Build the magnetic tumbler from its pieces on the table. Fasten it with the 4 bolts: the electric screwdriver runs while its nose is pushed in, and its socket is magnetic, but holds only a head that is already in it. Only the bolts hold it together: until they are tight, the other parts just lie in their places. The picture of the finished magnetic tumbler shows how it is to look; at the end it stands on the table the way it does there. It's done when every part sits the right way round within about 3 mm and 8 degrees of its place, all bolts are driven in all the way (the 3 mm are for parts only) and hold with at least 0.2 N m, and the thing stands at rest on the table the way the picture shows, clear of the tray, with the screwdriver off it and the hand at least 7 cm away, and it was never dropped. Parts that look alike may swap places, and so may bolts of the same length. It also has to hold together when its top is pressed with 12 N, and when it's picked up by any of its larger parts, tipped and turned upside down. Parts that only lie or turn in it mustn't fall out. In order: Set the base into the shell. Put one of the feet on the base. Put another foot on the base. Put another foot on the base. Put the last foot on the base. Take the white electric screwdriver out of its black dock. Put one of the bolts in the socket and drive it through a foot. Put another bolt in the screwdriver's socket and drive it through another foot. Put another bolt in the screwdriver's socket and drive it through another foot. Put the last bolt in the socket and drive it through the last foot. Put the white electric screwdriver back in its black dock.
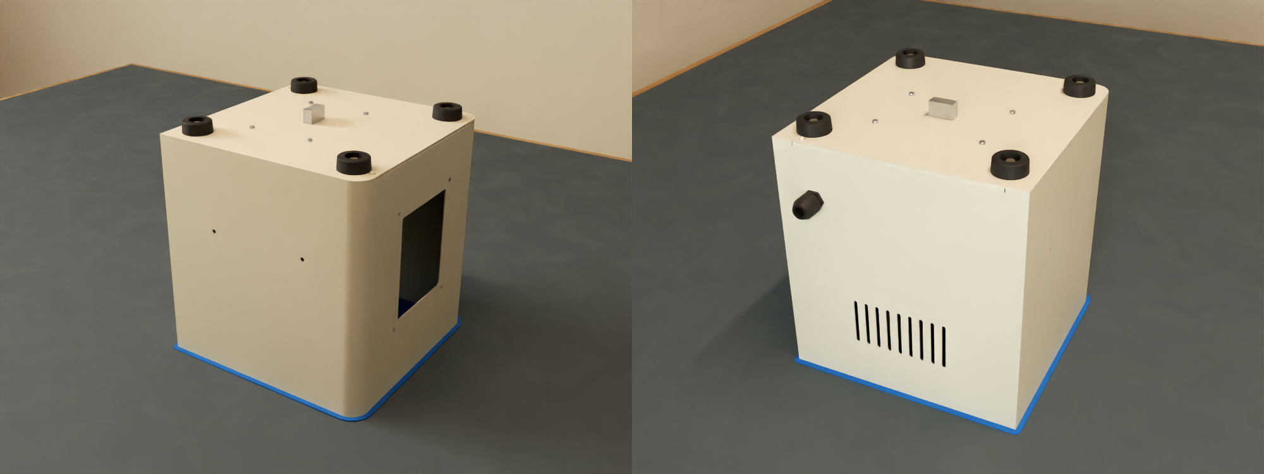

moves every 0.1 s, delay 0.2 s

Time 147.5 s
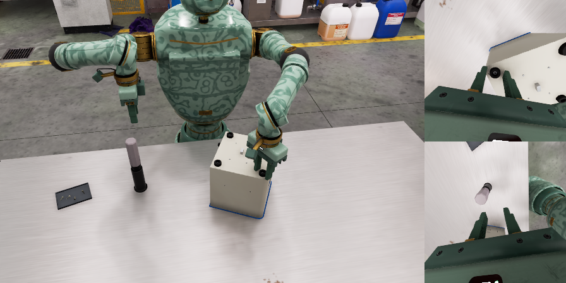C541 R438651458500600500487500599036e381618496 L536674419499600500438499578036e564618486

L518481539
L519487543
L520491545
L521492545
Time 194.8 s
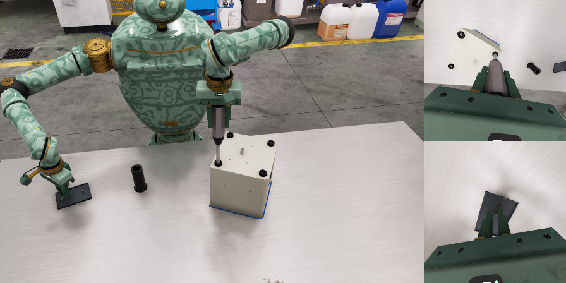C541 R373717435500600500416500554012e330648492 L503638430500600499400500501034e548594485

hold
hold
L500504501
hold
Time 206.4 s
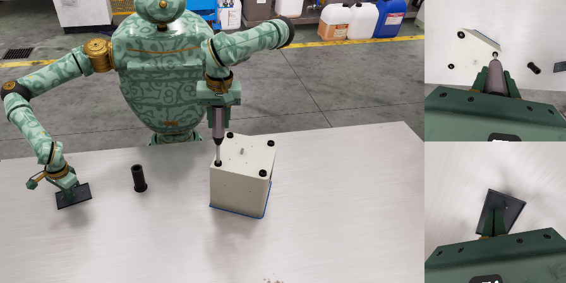C541 R376722435500600500416500554002e332650491 L503638430500600499400500502034e548594485

hold
hold
hold
hold
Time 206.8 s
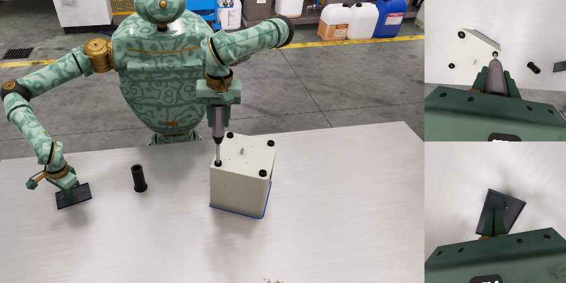C541 R376722435500600500416500554002e332650491 L503637430501600499400501502034e547594485

hold
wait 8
L500503501
hold
L500503500
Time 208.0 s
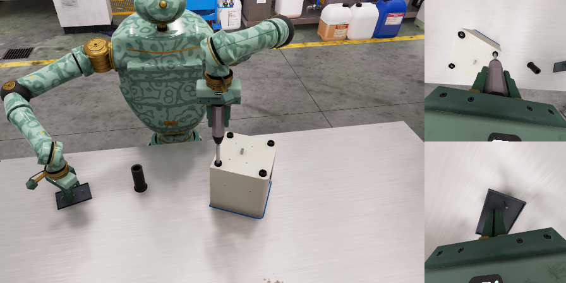C541 R376722435500600500416500554002e332650491 L503637430501600499400501502034e547594485

L499503500
hold
L499504501
hold
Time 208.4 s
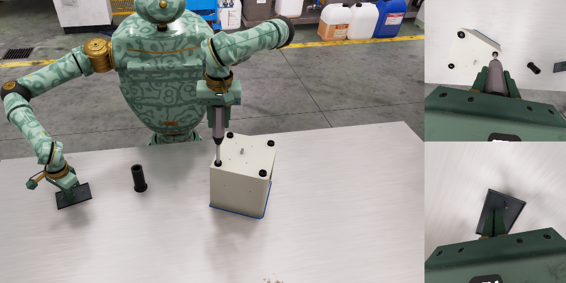C541 R376722435500600500416500554002e332650491 L503638430501600500400501501034e548594485

hold
L500503500
hold
L500504500
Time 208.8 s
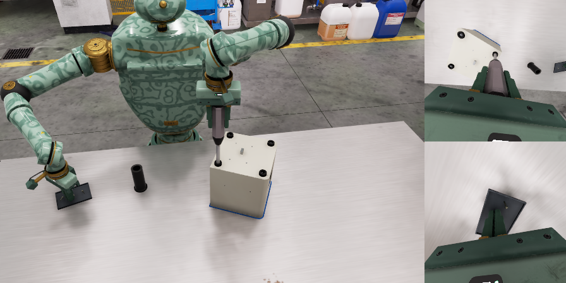C541 R376722435500600500416500554002e332650491 L503638430501600499400501502034e548594485

hold
hold
hold
hold
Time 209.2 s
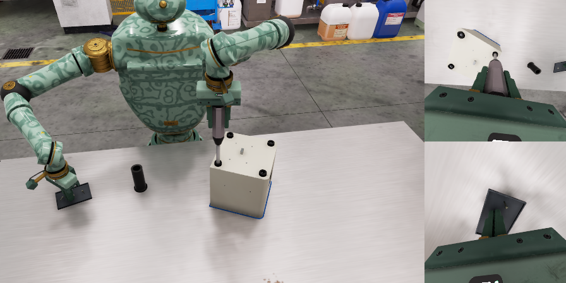C541 R376722435500600500416500554002e332650491 L503638430501600499400501502034e548594485

hold
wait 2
Le503507497
hold
hold
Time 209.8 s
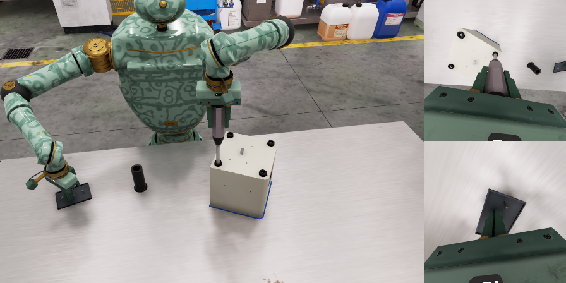C541 R376722435500600500416500554002e332650491 L503638430501600499400501502034e548594485

hold
hold
hold
hold
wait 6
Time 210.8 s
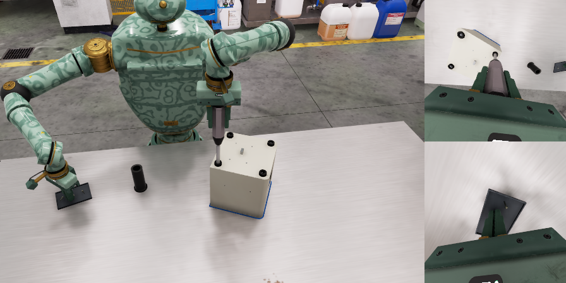C541 R376722435500600500416500554002e332650491 L503638430501600499400501502034e548596485

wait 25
R500500500 L499502500
R500490500 L499492500
R501475501500501498500 L499479502
R504461504500504494500 L501467510
R508453507500507490500 L502458518
R512452510501509487500 L502459521
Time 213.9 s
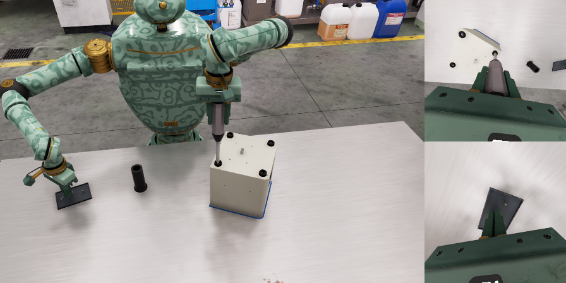C541 R376715435502600499416502555002e331648491 L503633430500600501400500502034e547594485

R516454511502510486500 L502463520
R520455514503510485500 L501470514
R524457516503510485500 L501478508
R530461517503510485500 L501488504
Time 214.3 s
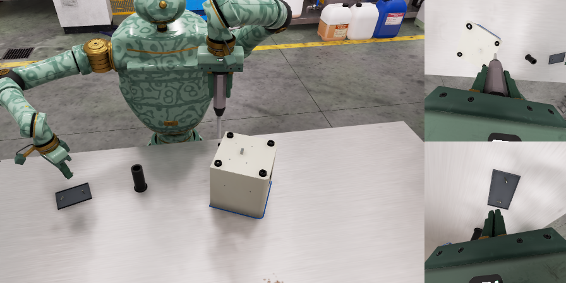C541 R383692440524597499428518567002e326642498 L504615439500600500400500502034e545584493

R534466518504509485500 L500495502
R540471518505509484500
R544474518505509484500
R547478516505508485500
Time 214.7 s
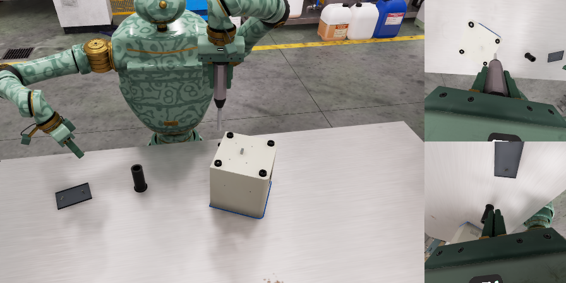C541 R395678446541591498442528576002e325640501 L504612440500600500400500502034e544582494

R549481514505508485500
R552484512506508484500e508506486
R554486509506508484500
R554487507507508484500
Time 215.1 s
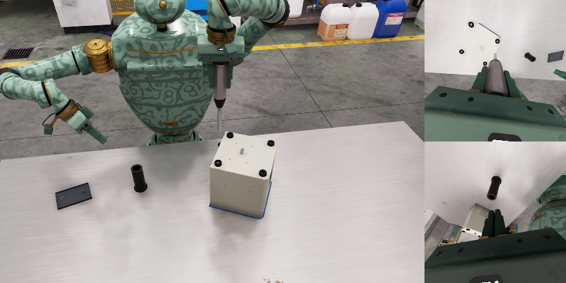C541 R418668452562579498461533586002e327642496 L504612440500600500400500502034e544582494

R553488504507507484500
R552491501507507484500
R552493497508507484500
R552494496508506484500
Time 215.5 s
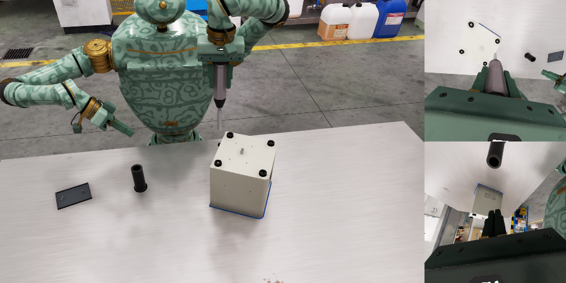C541 R438664454576565498475531592002e333646488 L504612440500600500400500502034e544582494

R552496495508505484500
R552497492509505484500
R552498490509505485500
R552498489509505485500
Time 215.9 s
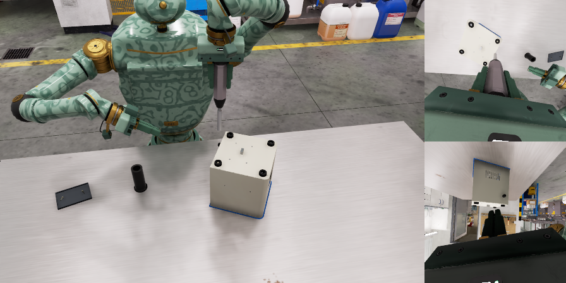C541 R460662451588547499489523597002e344655478 L504612440500600500400500502034e544582494

R552497487509504485500
R550496486509504484500
R548494487509503485500
R545494487508502487500
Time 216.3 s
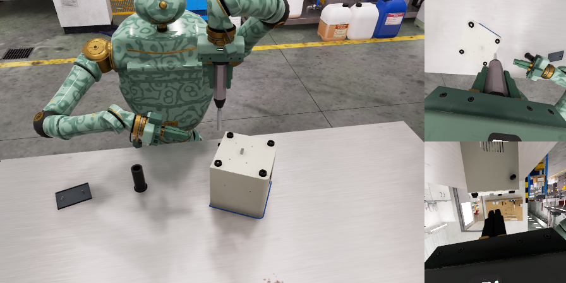C541 R482661446596527499498511599002e362667471 L504612440500600500400500502034e544582494

R542494488507502490500
R533494491504502494500
R524495495
R513498498
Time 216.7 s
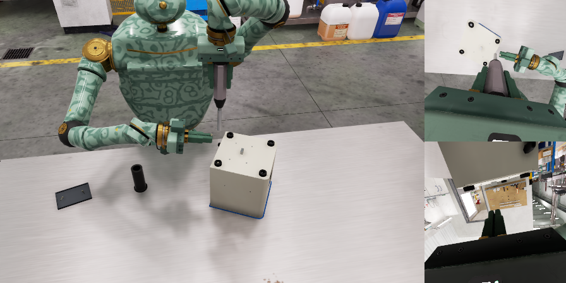C541 R502658440599510498502499600002e384675467 L504613440500600500400500502034e544582494

hold
hold
hold
R500499501
hold
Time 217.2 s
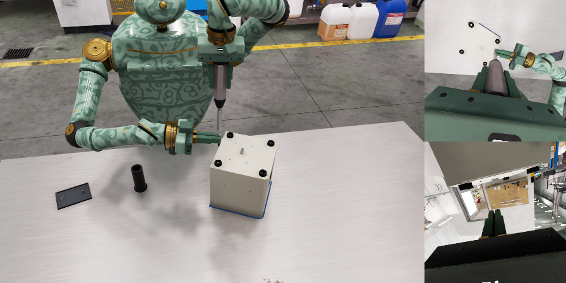C541 R505657439600510498503499600002e387675467 L504613440500600500400500502034e544582494

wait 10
R499497502
R498493503
R497490503 L500498501
R498491502
R499493501
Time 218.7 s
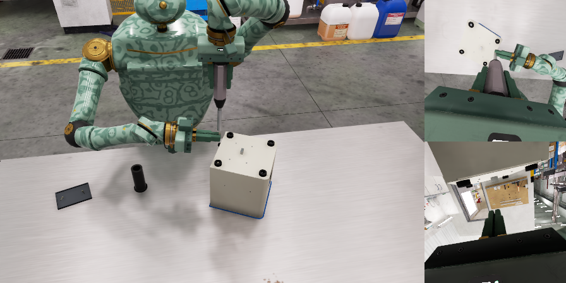C541 R504655439600510497503499600002e386674466 L504613440500600500400500502034e544582494

R500493500
R500494500
R500493500
R500493500
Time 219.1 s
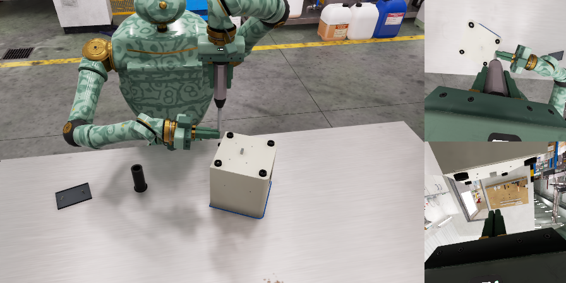C541 R504653439599510498502499600002e386672466 L504612440500600500400500502034e544582495

R500494500
R499494501
R499495501
R499495501
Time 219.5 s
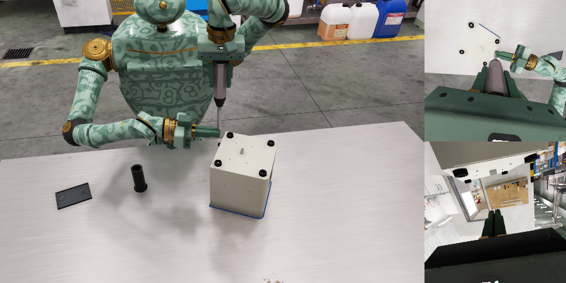C541 R504652439599511498502499600002e386671465 L504612440500600500400500502034e544582495

hold
hold
hold
hold
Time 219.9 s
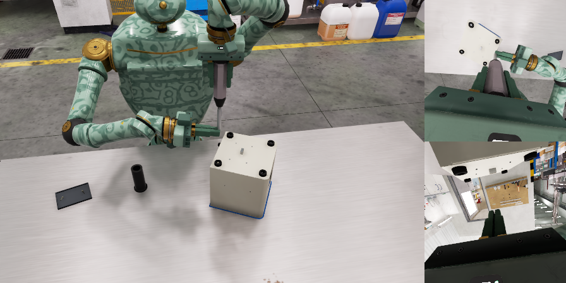C541 R504651439599510498503499600002e386671465 L504612440500600500400500502034e544582495

hold
hold
hold
hold
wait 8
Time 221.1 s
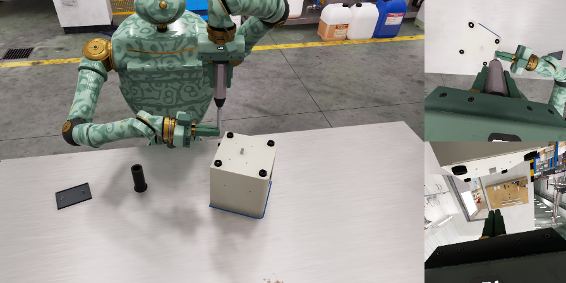C541 R504651439599510498503499600001e386671465 L504612440500600500400500502034e544582495

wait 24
R500499501500500499515
hold
hold
hold
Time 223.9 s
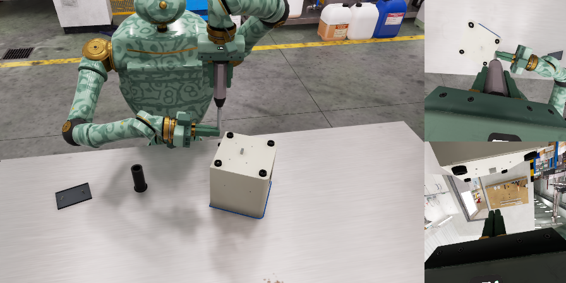C541 R504651439599510498503499600006e386671465 L504612440500600500400500502034e544582495

R497500501 L501497500
R485501501 L508493497
R471503502499500501500 L516492493
R459508501495499506500 L525499488
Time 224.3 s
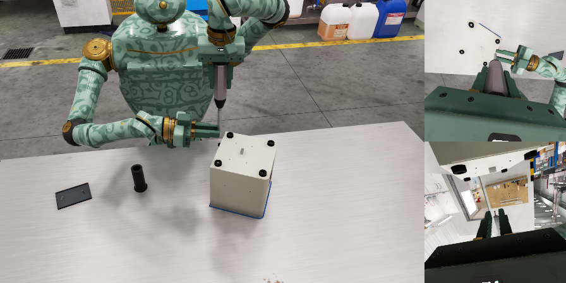C541 R504651439600509498503499600016e386671465 L504612440500600500400500502034e544582494

R452512500492498511500 L533508484
R449516498488497514500 L536515482
R450519498486496516503 L535518483
R450521497486495518500 L534521483
